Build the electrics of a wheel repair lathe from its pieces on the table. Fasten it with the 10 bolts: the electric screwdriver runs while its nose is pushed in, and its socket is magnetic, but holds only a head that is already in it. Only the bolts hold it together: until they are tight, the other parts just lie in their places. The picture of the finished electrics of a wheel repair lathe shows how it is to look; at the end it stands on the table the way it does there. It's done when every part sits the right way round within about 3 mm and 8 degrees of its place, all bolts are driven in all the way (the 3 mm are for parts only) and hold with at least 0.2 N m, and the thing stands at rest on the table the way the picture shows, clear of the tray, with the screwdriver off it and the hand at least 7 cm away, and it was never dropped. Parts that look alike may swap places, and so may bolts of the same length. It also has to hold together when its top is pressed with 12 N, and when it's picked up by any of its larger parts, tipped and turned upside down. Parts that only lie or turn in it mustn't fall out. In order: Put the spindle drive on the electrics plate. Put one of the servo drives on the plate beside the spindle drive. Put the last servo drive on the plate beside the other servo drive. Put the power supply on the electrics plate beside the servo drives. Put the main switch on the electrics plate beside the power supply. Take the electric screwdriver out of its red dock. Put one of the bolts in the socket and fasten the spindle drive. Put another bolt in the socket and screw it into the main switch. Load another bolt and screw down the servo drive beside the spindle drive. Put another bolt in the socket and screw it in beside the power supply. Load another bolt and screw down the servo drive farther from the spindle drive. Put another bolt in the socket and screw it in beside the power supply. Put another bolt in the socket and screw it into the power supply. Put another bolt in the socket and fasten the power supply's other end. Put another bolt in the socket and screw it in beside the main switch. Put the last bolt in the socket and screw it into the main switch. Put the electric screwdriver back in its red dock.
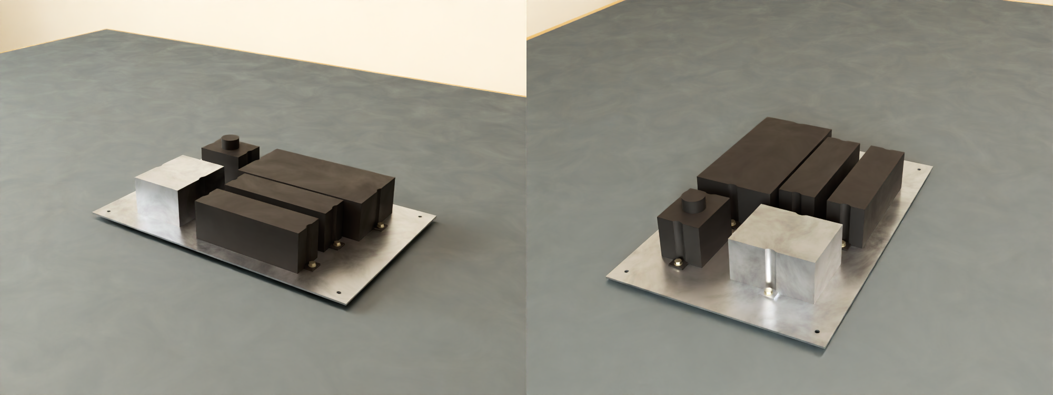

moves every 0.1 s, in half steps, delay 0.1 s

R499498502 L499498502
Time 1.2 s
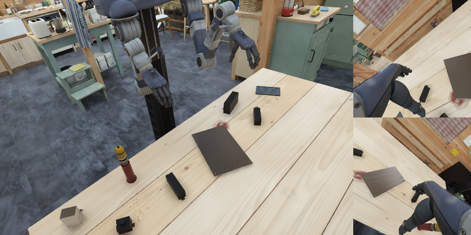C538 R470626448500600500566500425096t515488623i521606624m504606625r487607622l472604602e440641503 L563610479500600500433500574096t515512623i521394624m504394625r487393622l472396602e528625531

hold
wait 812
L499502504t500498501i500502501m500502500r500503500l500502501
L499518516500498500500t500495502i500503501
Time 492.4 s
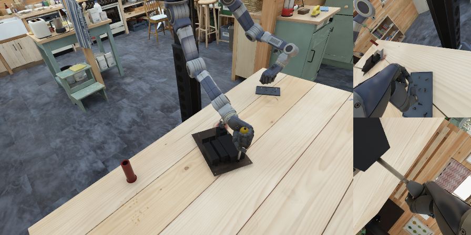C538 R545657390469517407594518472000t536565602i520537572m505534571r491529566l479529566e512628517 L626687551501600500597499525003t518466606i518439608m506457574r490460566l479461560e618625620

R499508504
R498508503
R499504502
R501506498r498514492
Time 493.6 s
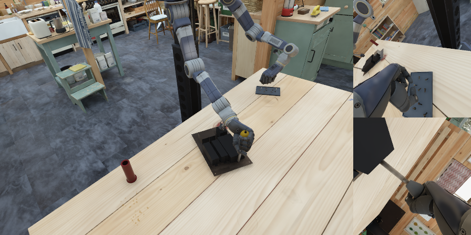C538 R545660388469519407594519473000t536565602i520536572m506534571r492529566l479529566e509626513 L626687551501600500597499525003t518466606i518439608m506457574r490460566l479461560e618625620

R497496508
R497496508
R498496506
hold
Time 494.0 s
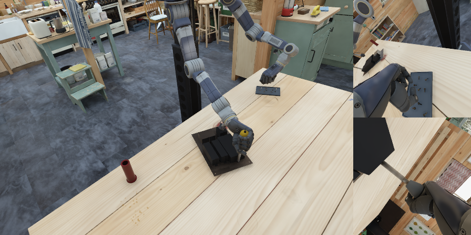C538 R545660389469518407594518472000t536565602i520536572m506534571r492529566l479529566e509627514 L627687551501600500597499525003t518466606i518439608m506457574r490460566l479461560e618625621

hold
Rr498513491
R498496503500500500500t498506496
hold
hold
hold
Rt498505497
hold
Rr497514492
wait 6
Rr498514491
hold
hold
hold
hold
Rr499514491
hold
hold
hold
hold
hold
R498498503500500500500
R497500505498500499500m499510488r498513491
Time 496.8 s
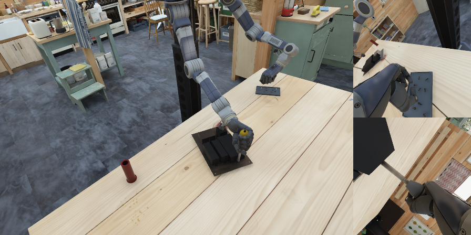C538 R545660390469517407594518472000t536565602i520536572m506534571r492529566l479529566e509627515 L627687551501600500597499525003t518466606i518439608m506457574r490460566l479461560e618625621

R497504508497500498500
R497506508t498505498i501506480
R497508508497500501500
R499512509496500499500e478498493
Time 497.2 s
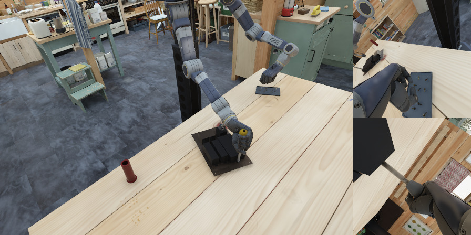C538 R544660390469516406594516471000t536565602i520536572m505534571r491529566l479529566e507628515 L627687551501600500597499525003t518466606i518439608m506457574r490460566l479461560e618625620

R498512511496500499500
R496512509496500499500
R499514509
Rt498506496
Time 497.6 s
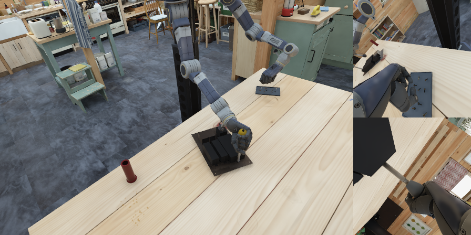C538 R544661391469514406595515471000t536565603i520536572m505534571r491529566l479529566e504628514 L627687551501600500597499525003t518466606i518439608m506457574r490460566l479461560e618625620

Rm500510487r498514491
hold
R498512506496500502500
hold
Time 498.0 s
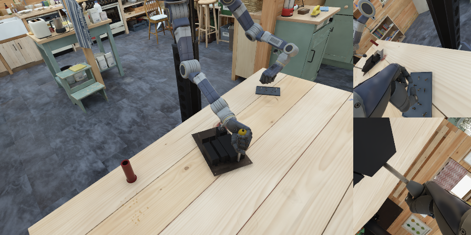C538 R544661391469515406595515471000t536565602i520536572m505534571r491529566l479529566e504628514 L627687551501600500597499525003t518466606i518439608m506457574r490460566l479461560e618625620

hold
Rt498506496
hold
hold
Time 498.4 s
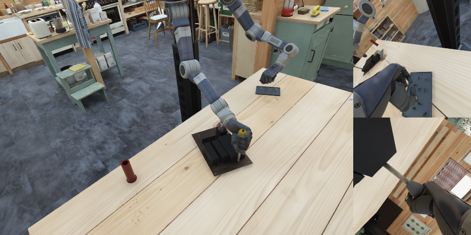C538 R544661391469514406595515472000t536565602i520536572m505534571r491529566l479529566e503628514 L627687551501600500597499525003t518466606i518439608m506457574r490460566l479461560e618625620

hold
hold
hold
hold
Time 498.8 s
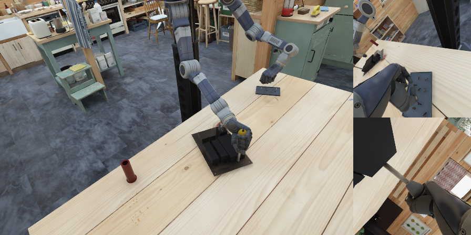C538 R544661391469514406595515471000t536565602i520536572m505534571r491529566l479529566e503628514 L627687551501600500597499525003t518466606i518439608m506457574r490460566l479461560e618625620

hold
Ri500506480
hold
hold
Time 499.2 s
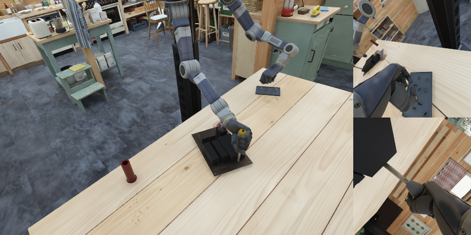C538 R544661391469514406595515471000t536565602i520536572m505534571r491529566l479529566e503628514 L627687551501600500597499525003t518466606i518439608m506457574r490460566l479461560e618625620

hold
hold
hold
hold
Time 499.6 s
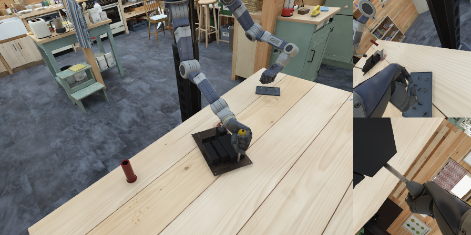C538 R544661391469514406595515471000t536565602i520536572m505534571r491529566l479529566e503628514 L627687551501600500597499525003t518466606i518439608m506457574r490460566l479461560e618625620

hold
hold
Rr497514492
hold
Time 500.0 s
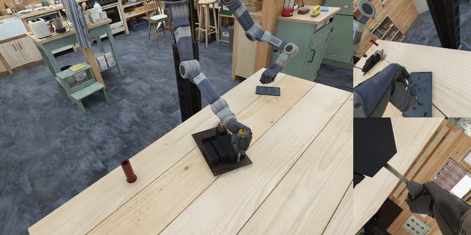C538 R544661391469514406595515471000t536565602i520536572m505534571r491529566l479529566e503628514 L627687551501600500597499525003t518466606i518439608m506457574r490460566l479461560e618625620

Ri501506480
R498508506
hold
hold
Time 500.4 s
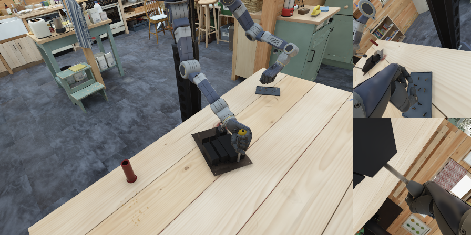C538 R544661391469514406595515471000t536565602i520536572m505534571r491530566l479529566e503628514 L627687551501600500597499525003t518466606i518439608m506457574r490460566l479461560e618625620

Rt499506496m500509487r499513491
hold
hold
hold
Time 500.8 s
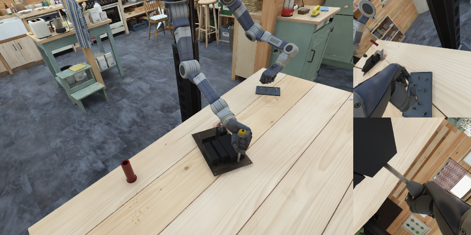C538 R544661391469514406595515471000t536565602i520536572m506534571r491530566l479529566e503628514 L627687551501600500597499525003t518466606i518439608m506457574r490460566l479461560e618625620

hold
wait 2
R499502504
R497494505
R497484505t498505496
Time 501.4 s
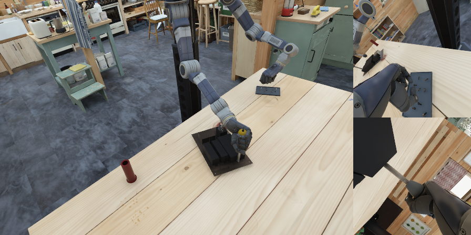C538 R544661391469514406595515471000t536565602i520536572m506534571r491530566l479529566e504628514 L627687551501600500597499525003t518466606i518439608m506457574r490460566l479461560e618625620

R498472503
R499452502497500501500
R499446504
R501448503
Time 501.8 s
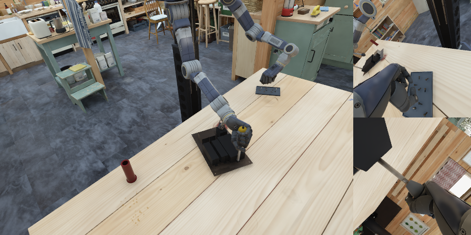C538 R544654391469512406595515471000t536566601i520536572m506534571r491529566l479529566e509630519 L627687551501600500597499525003t518466606i518439608m506457574r490460566l479461560e618625621

R501458498t498505498
R501468496
R499474497
R498480499
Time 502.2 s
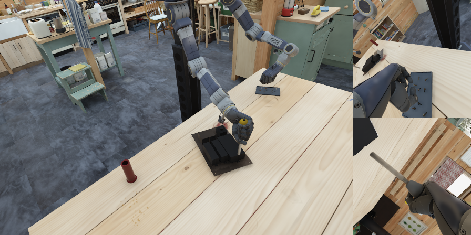C538 R544646391469512406595515471000t536565602i520536572m506534571r491529566l479529565e516629521 L627687551501600500597499525003t518466606i518439608m506457574r490460566l479461560e618625620

R499486502
R499488502
hold
R499496502
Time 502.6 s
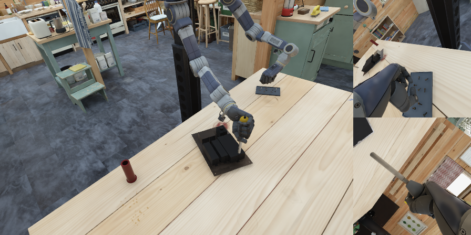C538 R544643391469512406595515471000t536565602i520536572m506534571r491529566l479529565e517628521 L627687551501600500597499525003t518466606i518439608m506457574r490460566l479461560e618625621

Rr497513491
hold
hold
Ri500506480
Rt497505497
hold
Rr498513491
hold
Rm499510488
Rt498505497
Rr499514491
hold
hold
hold
Ri501506480
hold
hold
Rm500510488
hold
Rt499505497
hold
hold
hold
Rr498513491
hold
hold
hold
Rt498505497
hold
Rm500509487
Rr497514492
hold
hold
hold
hold
hold
Rr498513491
hold
hold
hold
Rr499514491
hold
hold
hold
hold
Rm499510488
hold
hold
Rt497505497l499509479
hold
Rr498513491
hold
hold
Rt498505497
hold
hold
Rr498514491
hold
hold
hold
hold
Rm500509487
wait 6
Rr497514492
Rt499505497
hold
hold
hold
Rm500510488
hold
Rt498505497r498513491
hold
hold
hold
Rr499514491
L499502502
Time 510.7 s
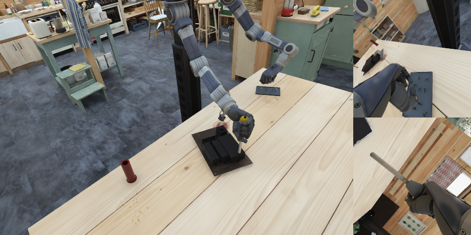C538 R544643391469512406595515471000t536565602i520536572m506534571r491529566l479529565e517628521 L627687551501600500597499525003t518466606i518439608m506457574r490460566l479461560e618625620

L499512502
L497524501
L497534501
Ri500506480 L500538500
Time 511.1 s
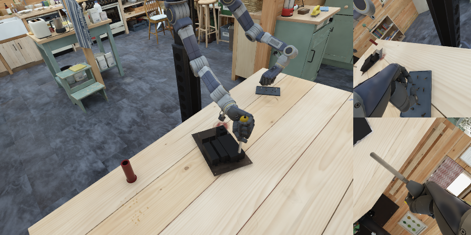C538 R544643391469512406595515471000t536565602i520536572m506534571r492529566l479529565e517628521 L626692551501600500597499525003t518466606i518439608m506457574r490460566l479461560e618626619

L500538500
L499534502
L499524502
Rm499509487 L499514502
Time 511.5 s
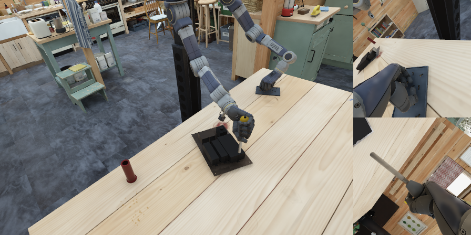C538 R544643391469512406595515471000t536565602i520536572m506534571r492529566l479529565e517628521 L627699551501600500597499525003t518466606i518439608m506457574r490460566l479461560e617626616

L499508502
Rr498513491 L499508502
hold
L501506503500500500500t500499500i500500501r500500499l500500499
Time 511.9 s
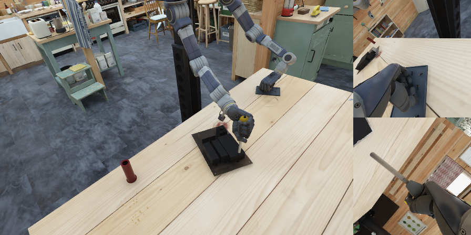C538 R544643391469512406595515471000t536565602i520536572m505534571r491529566l479529565e517628521 L626700550501600500597500525003t518466606i519441606m506457574r490460566l479461560e617626616

Lt500496499i500502500m500500498r500500497l500500498
Lt500495498i500503499m500500497l501500497
Ri501506480 Lm500500497r500500497
Rt497505497 Lt500498500i500502501m500500497r500500497l501500497
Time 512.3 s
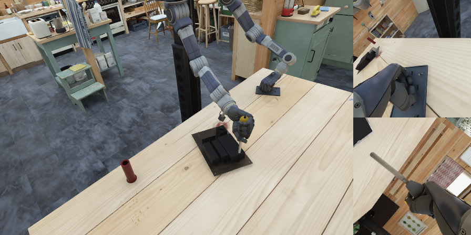C538 R544643391469512406595515471000t536565602i520536572m505534571r491529566l479529565e517628521 L626700550500600500597500525000t518462604i519443605m506457571r490460563l479461557e617626615

Lt500500501i500500502m500500497r500500497
Rl500510479 Lt500501501m500500497r500500497l500500498
Li500500501m500500497r500499497l500499498
Rm500510488 L501502506t500499500i500501501m500499498
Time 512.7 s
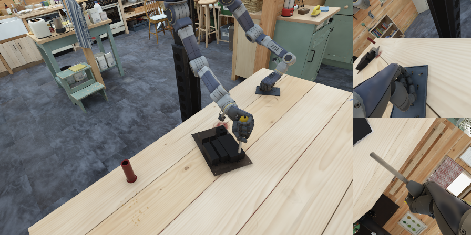C538 R544643391469512406595515471000t535565602i520536572m505534571r491529566l479529566e517628521 L626700550500600500597500525000t518461605i519444605m507457567r490460560l479461554e617626615

Rr497514491 L501500506t500499500m500499498l500499499
Rl499509479 Lr500499499l500499499
Li500501501
hold
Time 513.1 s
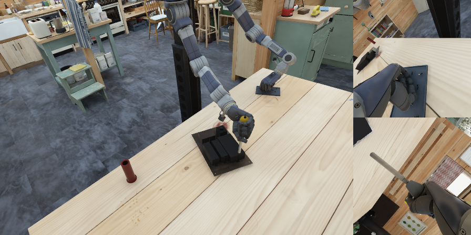C538 R544643391469512406595515471000t535565602i520536572m506534571r491529566l479529565e517628521 L626700550500600500597500525000t518461605i519445606m507456565r490458558l479459553e617626616

Rt498504497 Lt500499500
Rr498514491
Li500501501
Lt500499500
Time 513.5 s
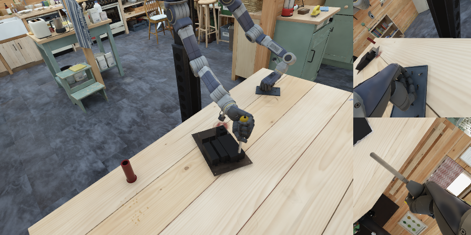C538 R544643391469512406595515471000t535565601i520536572m506534571r491529566l479529565e517628521 L626700550500600500597500525000t518460605i519445606m507456565r490458558l479459553e617626616

Le488508492
Lt500499500i500501500
Rr499514491
Lt500498500
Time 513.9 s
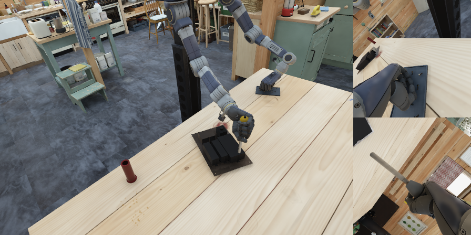C538 R544643391469512406595515471000t535565601i520536572m506534571r491529566l479529565e517628521 L626700550500600500597500525000t518460605i519446606m507456565r490458558l479459553e615627615

Rt499504498
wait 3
Rt498505498 L498500503
hold
Lt500498499
hold
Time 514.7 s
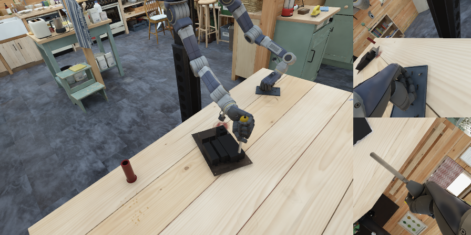C538 R544643391469512406595515471000t536565603i520536572m506534571r492529566l479529565e517628521 L626700550500600500597500525000t518460605i519446606m507456565r490458558l479459553e615627615

Rr498514492
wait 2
Rt498505496l499509479 Le486508488
Rr497513491
Ri500506480
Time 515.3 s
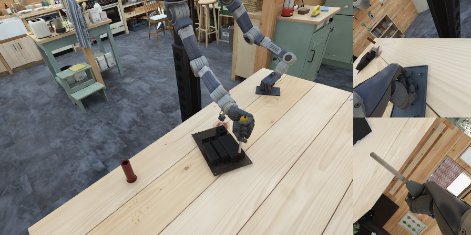C538 R544643391469512406595515471000t536565602i520536572m506534571r491530566l479529565e517628521 L626700550500600500597500525000t518459605i519446606m507456565r490458558l479459553e613628614

Rt498505497
Rm499509487 Lt501493496i501506498m500500501r499500501l500500501
L501502503t502487492i502511494r499500500
Lt502484489i503514491m500500499r500499499l500500499
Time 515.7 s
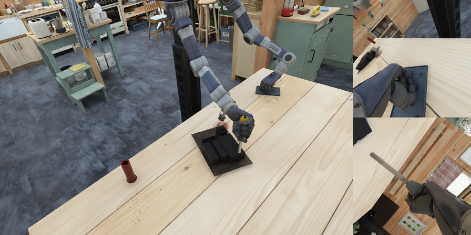C538 R544643391469512406595515471000t536565601i520536572m505534571r491529566l479529565e517628521 L626700550500600500597500525000t518459605i519446607m507456566r490458559l478459553e613628614

Rr498514491 Li503515491m500499498r500499498
Ll500499498
Rr499514491 Lm500499498r500499498
Rt498505498i501506480 L499502502
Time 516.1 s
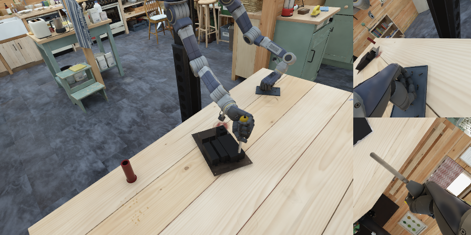C538 R544643391469512406595515471000t536565602i520536572m505534571r491529566l479529565e517628521 L626700551500600500597500525000t518459605i519446607m507455563r490457556l478458551e613628614

hold
Rm500510487
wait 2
L501502503e488506490
Li503515490
hold
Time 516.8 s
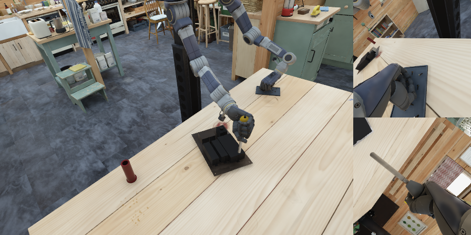C538 R544643391469512406595515471000t536565603i520536572m505534571r491529566l479529565e517628521 L626700550500600500597500525000t518459605i519446607m507455563r490457556l478458551e612629614

hold
L501498503500502500500
Rt498506496 L501494503
L501488503
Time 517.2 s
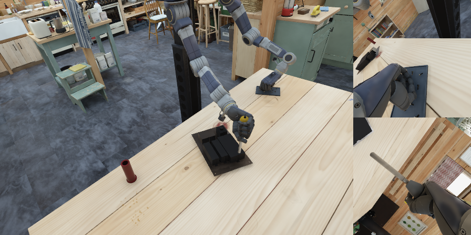C538 R544643391469512406595515471000t536565603i520536572m505534571r491529566l479529565e517628521 L627700550500600500597500524000t518459605i519446607m507455563r490457556l478458551e612629613

L501480503
Rr498513491 L499472502
Rm500510488 L499472502
L499482502
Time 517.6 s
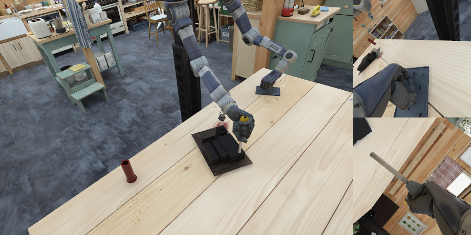C538 R544643391469512406595515471000t536565602i520536572m505534571r491529566l479529565e517628521 L627695550500600500597500524000t518459605i519446607m507455563r490457556l478458551e612629614

L499494502
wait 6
Rr497514491
hold
R508496513504496498500 L499488502
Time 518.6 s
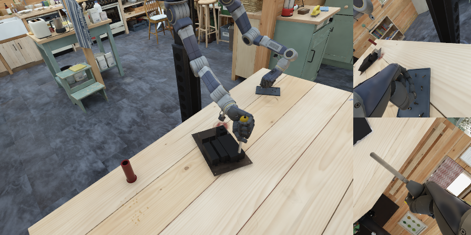C538 R544643391469512406595515471000t536565602i520536572m506534571r491529566l479529565e517628521 L627694550500600500597500524000t518459605i519446607m507455563r490457556l478458551e612629615

R526494534509488494500 L497468501
R543490555510478492500 L493456493494500498500
R554488567514474490500 L485460478483500496500
R559488570517472489500r498514492 L479472470476502494500
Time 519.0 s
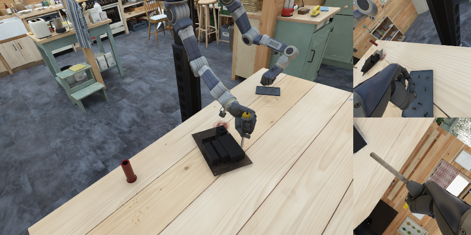C538 R550643397478517404597513480000t536565602i520536572m506534571r491529566l479529565e516631525 L626688549501600498597500524000t518459605i519446607m507455563r490457556l478458551e611630616

R559488570515470488500 L476482467469502489500
R559488570515470488500 L477486466466502490500
R561488571517470489500m499509487 L474486464466504490500
R564488570517468489500e502502511 L471486460464504489500
